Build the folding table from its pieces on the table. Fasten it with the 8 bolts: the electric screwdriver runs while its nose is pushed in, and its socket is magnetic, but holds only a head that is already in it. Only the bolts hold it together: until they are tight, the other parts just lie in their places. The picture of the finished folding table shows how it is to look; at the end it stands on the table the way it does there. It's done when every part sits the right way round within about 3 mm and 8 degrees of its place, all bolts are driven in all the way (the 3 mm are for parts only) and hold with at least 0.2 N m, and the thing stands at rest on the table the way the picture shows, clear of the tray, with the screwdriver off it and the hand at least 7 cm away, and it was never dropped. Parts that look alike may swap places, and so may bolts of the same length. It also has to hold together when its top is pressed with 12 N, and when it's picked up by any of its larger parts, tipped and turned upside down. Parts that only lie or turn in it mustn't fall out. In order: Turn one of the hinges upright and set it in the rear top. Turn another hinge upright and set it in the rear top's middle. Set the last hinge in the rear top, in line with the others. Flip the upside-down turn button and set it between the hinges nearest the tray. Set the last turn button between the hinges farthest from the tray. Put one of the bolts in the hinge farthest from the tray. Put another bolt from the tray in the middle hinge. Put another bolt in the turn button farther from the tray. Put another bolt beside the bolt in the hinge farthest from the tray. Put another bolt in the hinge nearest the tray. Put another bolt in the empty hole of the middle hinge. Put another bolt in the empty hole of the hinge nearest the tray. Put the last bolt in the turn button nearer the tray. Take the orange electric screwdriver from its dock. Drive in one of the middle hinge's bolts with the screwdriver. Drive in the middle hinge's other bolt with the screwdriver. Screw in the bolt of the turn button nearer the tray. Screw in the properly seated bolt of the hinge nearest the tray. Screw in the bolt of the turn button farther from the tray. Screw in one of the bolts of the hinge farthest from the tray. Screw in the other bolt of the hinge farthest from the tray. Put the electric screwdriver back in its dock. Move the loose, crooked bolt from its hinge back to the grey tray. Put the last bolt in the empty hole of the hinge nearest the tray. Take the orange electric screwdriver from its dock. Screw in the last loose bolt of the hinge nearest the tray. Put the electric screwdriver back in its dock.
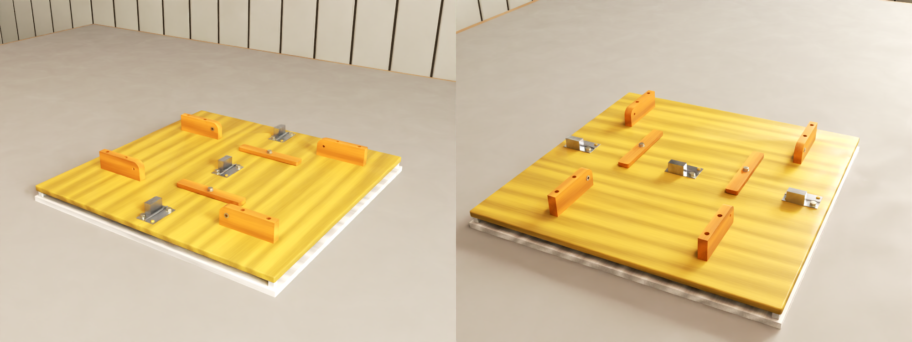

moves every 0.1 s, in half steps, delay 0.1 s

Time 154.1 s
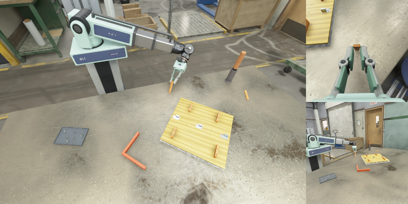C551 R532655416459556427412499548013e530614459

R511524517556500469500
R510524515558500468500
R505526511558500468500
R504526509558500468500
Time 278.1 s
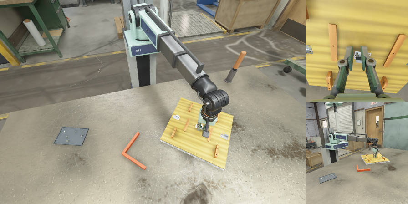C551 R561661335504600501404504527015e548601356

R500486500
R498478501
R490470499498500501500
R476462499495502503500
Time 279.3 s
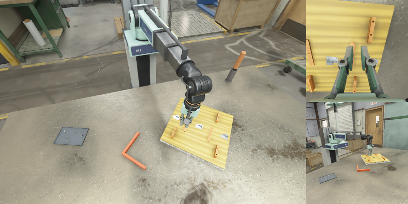C551 R532648335490598485406496535015e527589368

R357486504475510521500
R357488504475510521500
R359490503474510519500
R359492503474510519500
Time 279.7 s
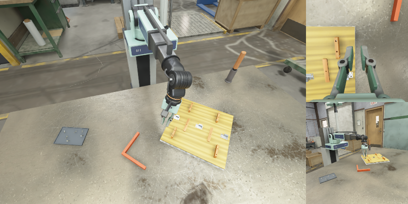C551 R508645335478594473409491541015e513590376

R357494504474510519500
R355496503474510519500
R356498502473510517500
R356500502473510517500
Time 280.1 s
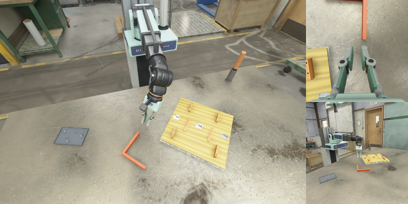C551 R485644335467586461413489548015e498593383

R358504501473510517500
R359506503471510518500
R359508503471508518500
R357510504472508516500
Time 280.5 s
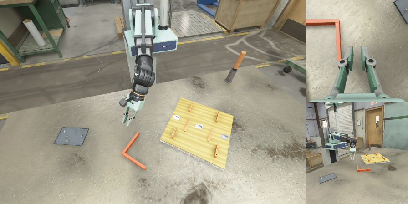C551 R462645335458576451417488554015e484598389

R356510502472508516500
R355512503472508516500
R357514504472508516500
R357520504472508516500
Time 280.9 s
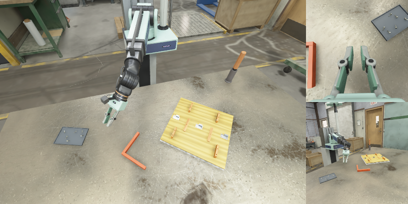C551 R438647336449564442420490559015e469605394

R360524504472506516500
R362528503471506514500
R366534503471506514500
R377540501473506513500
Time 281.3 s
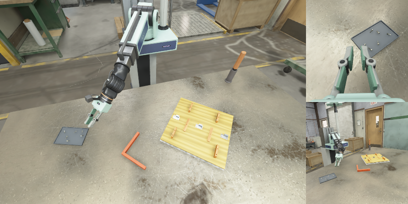C551 R415650336442550435423493564015e454615397

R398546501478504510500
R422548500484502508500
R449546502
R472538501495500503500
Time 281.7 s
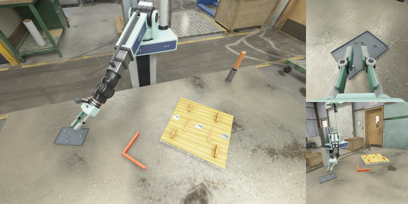C551 R399657336438538431425497566015e443626398

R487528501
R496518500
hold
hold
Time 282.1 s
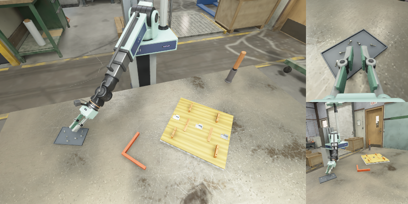C551 R397661336438536431425497566015e442630398

R500502500
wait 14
R500498500
R500496500
R500490500
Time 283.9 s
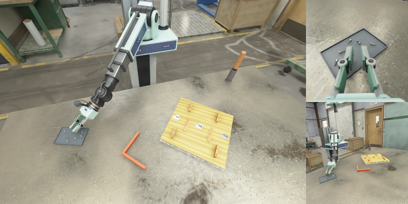C551 R397662336438537431425497566015e442630398

R500484500
R500478500498502497500
R500472500495504492500
R502468499493506481500
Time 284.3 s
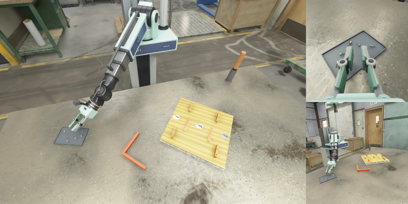C551 R397659336438537431425499566015e442627398

R502466499487512465500
R503466501482518450500
R503470501475526435500
R506472501472530427500
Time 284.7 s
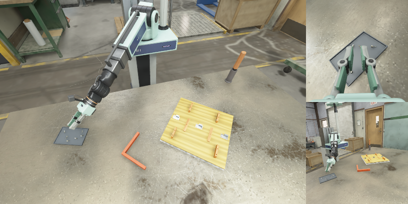C551 R397653336442545433434522572015e440619398

R506476501472536423500
R506480501473538422500
R507482500475542421500
R507484500476544423500
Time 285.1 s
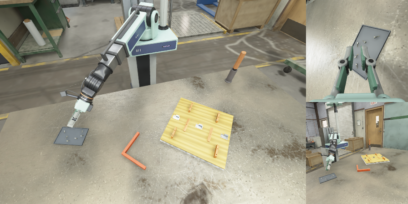C551 R398650337450559436467555576015e437609396

R507488500478548426500
R506488501479552428500
R506490501481554429500
R506490501482556431500
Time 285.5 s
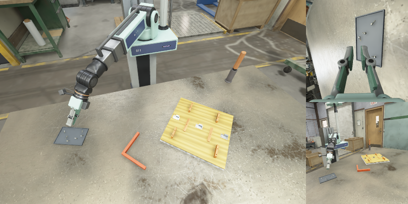C551 R399647337459570441514569571015e433603394

R506492501484558434500
R504492500483560437500
R504494502484562439500
R504494502484564439500
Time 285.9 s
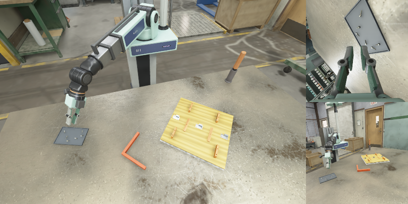C551 R399646337467577446559562553015e429598391

R504494502485566440500
R504496500485568440500
R504498500485568443500
R503498501484570446500
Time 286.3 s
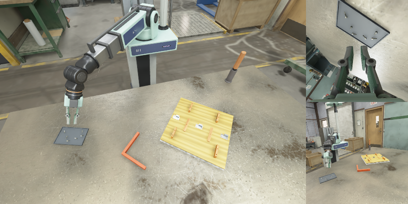C551 R400645337474583450590540520015e426596389

R503496501484570446500
R506498501483570447500
R504498500484570449500
R506500501482572450500
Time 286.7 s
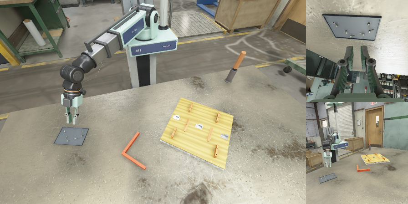C551 R400645338480585451597512480015e425594389

R503500501482572450500
R503502501479572449500
R503504501479570449500
R504504500476570449500
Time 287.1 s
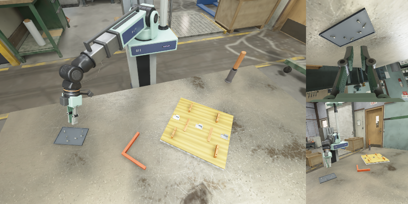C551 R401645338483585449581482444015e424595390

R504504500476570449500
R504504500475568447500
R503504501475568447500
R503506501474566445500
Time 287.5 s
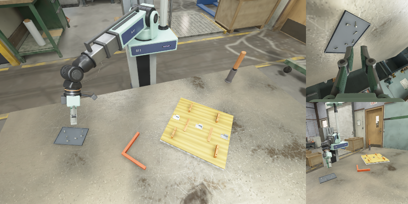C551 R401646338487582444546455423015e423597393

R503508501471566445500
R504508500470564443500
R504508500469562441500
R504508500470558439500
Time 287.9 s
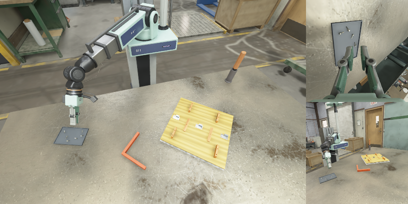C551 R402648338490576436500435424015e422600397

R504510500469556437500
R504512500468554435500
R504512500467552433500
R503514501467550431500
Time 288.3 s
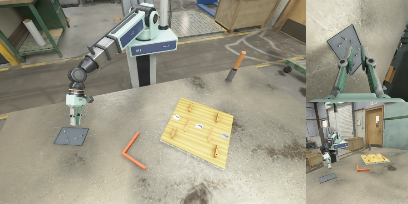C551 R403650338494566425454432443015e422606402

R502514499469546430500
R503516501468544428500
R504518500468540425500
R503522501467538423500
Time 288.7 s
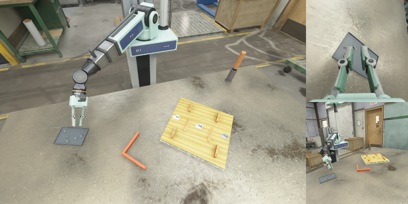C551 R404652338498554416419450470015e421614406

R502524499467534423500
R502528499471528429500
R503532501474522438500
R501534502481516453500
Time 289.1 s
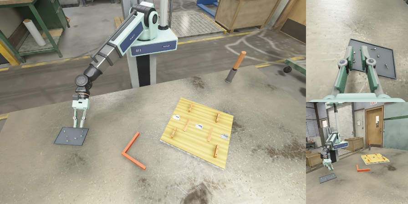C551 R405656337502539408402484491015e419624409

R500532500487510468500
R500528500494504483500
R500522500
R500516500
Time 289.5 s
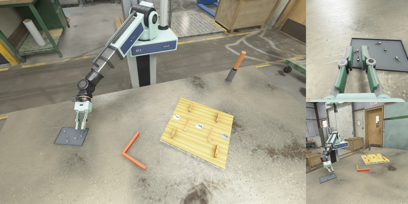C551 R405661337503533406400497496015e418631410

hold
hold
hold
hold
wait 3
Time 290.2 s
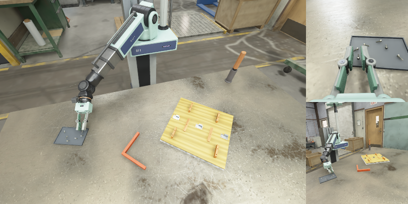C551 R405662337503533406400498496015e418632410

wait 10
R500500500500500500496
R500504500502502499500
R497508499503506501500
R497512499
R497512499
R498512501
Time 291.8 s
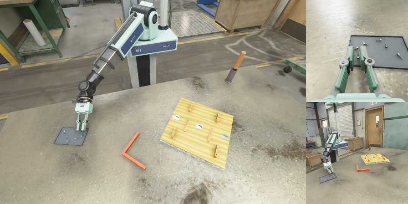C551 R405663337501534406400497498011e419632410

R500510500
R500508500
R500506500
hold
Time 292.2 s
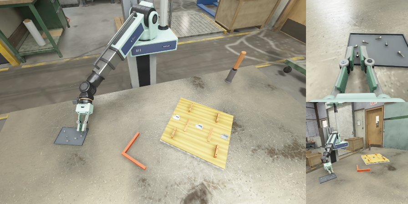C551 R405665337501534406400497498011e419633410

R500504500
hold
hold
hold
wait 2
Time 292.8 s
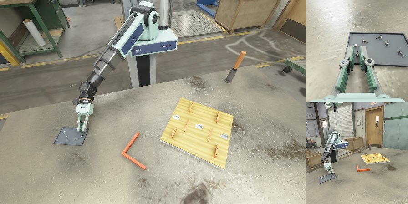C551 R405665337501534406400497498011e419634410

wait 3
R500502500500500500496
hold
hold
R500502500500500500497
hold
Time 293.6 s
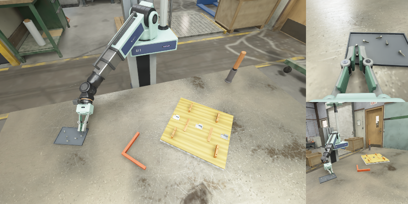C551 R405665337501534406400497498006e419634410

hold
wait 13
R500498500
R499496498
R499488498
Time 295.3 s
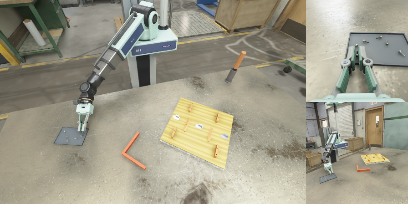C551 R405665337501534406400497498006e419634410

R500482500
R507472500503500501500
R518464498505500504500
R538458497510498508500
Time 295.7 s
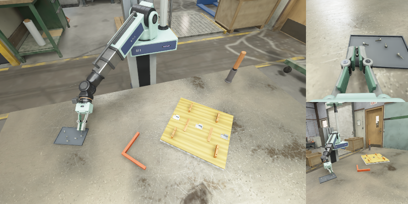C551 R406661337501535406400497498006e420630410

R562454496513496513500
R588456493518494517500
R609456489522492519500
R623462485526490521500
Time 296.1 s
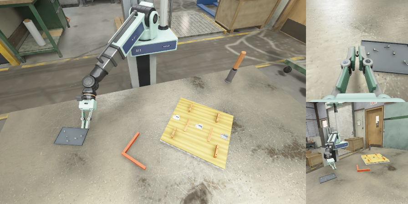C551 R418655336500544410401489495006e431620408

R630466480530490524500
R632470477530488524500
R634472475530488524500
R633476478530486524500
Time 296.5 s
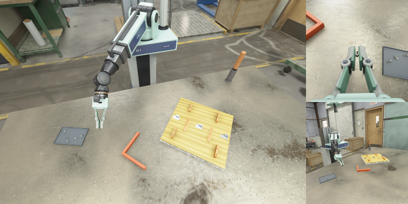C551 R439650333499558419403478486006e449609402

R635478484530486521500
R635482492530486521500
R635484499530484521500
R636486505530484521500
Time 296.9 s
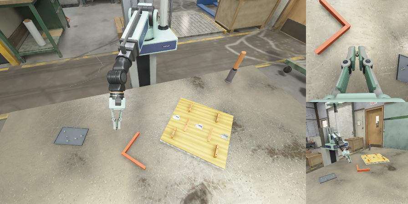C551 R461647331497571429408470474006e468601396

R636488508531482518500
R635490506531482518500
R636492500530480517500
R638494497531480515500
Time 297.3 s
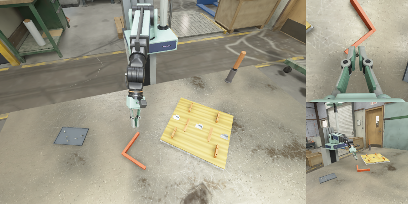C551 R483645332495581442415466460006e486595390

R639496494531480515500
R640496493533478514500
R642498492533478514500
R642500492532478513500
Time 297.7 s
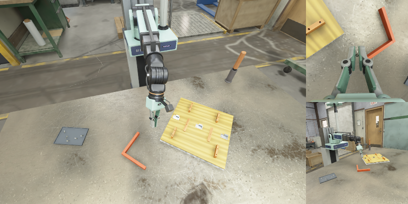C551 R505644331493590456423467445006e505590381

R642502492534478512500
R640504493533476510500
R639508491534476509500
R638510492533476507500
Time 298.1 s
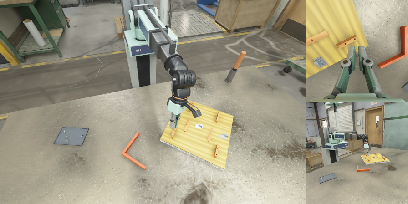C551 R528644330491596472433474430006e526588370

R637512490533476507500
R637514490532476505500
R638518489532476505500
R635526492531478504500
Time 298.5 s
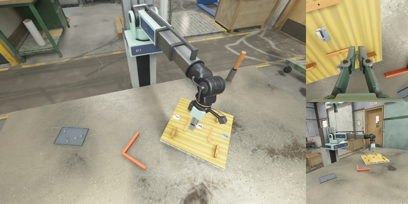C551 R550646329490599489444485418006e546588358

R628530491531478504500
R609536492527482502500
R587540494522484500500
R557540496514490500500
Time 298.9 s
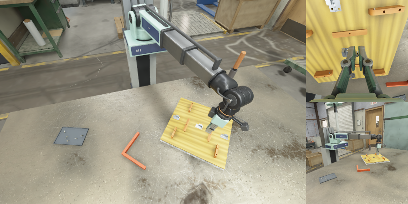C551 R568652328489599503454497411006e564593348

R534534497509494499500
R516526499
R506520498
hold
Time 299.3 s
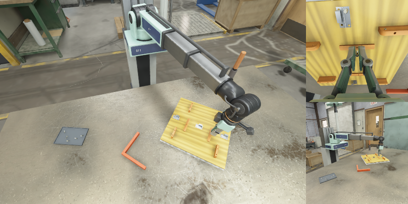C551 R573656327489599507456501410006e568597345

hold
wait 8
R500502500
R500506500502500499500
hold
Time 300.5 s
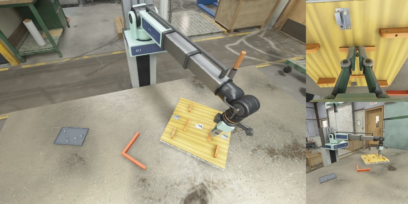C551 R573657327489599506456501410006e568598345

R500506500
R500506500
hold
R502506499
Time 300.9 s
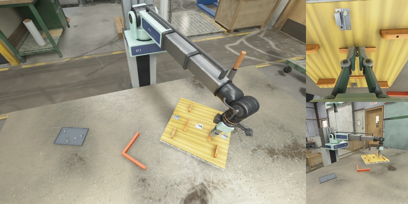C551 R573658327489599507456502410006e567599345

R500506500
R500506500
R500506500
hold
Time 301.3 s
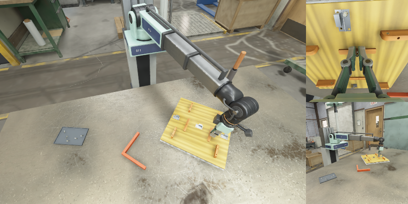C551 R573659327489599507456502410006e567600345

R500504500
hold
hold
hold
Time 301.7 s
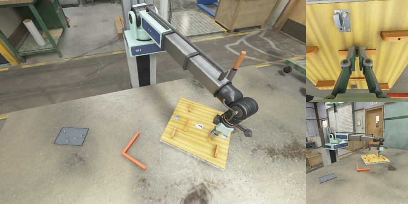C551 R573660327489599507456502410006e567600345

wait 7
R501504502499500503500
R501506502498500504500
R500506500
R500504500
R501504502
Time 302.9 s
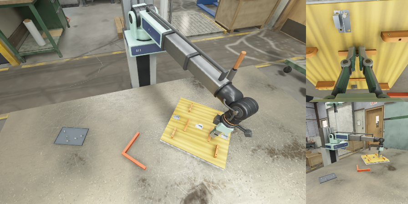C551 R573660327488599506456500410006e568601345

hold
hold
R500504500
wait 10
R500502500
hold
R500500500
hold
hold
R500500500500500500509
hold
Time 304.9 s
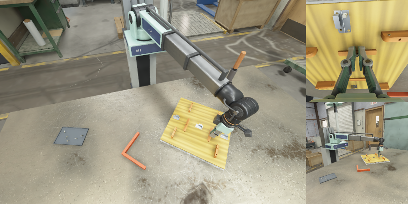C551 R573660327488599506456500410006e568601345

hold
hold
hold
hold
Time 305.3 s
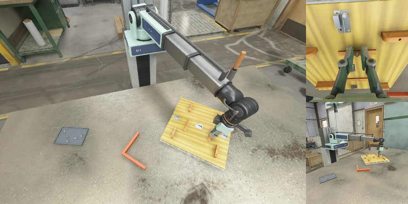C551 R573660327488599506456500410015e568601345

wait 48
R500498500
R500496500
R500488500
R500480500
R491472501497502499500
R479466501496504500500
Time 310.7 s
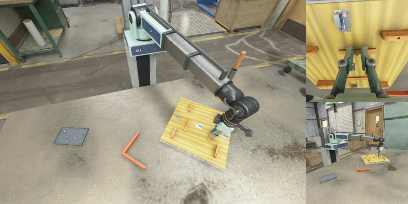C551 R573658327488599506456500410015e568598345

R456462502491508501500
R432460501485514503500
R403462501479518501500
R384464501473522503500
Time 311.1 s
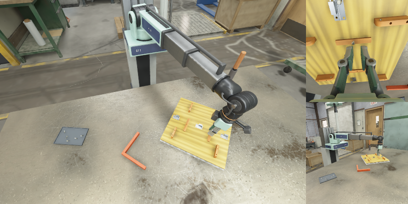C551 R566652327487599501451495413015e560593349

R370470501471524502500
R363476502469526501500
R359480503468526499500
R358482501468526499500
